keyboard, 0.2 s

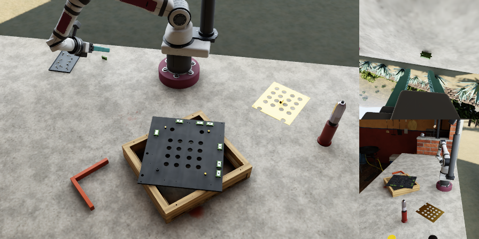R -328 908 1253, 52 57 63, -84 19 51, 38. Camera 966, 0 73 68, 100 0 0

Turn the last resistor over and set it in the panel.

> d2 f3 k15 e2 j3
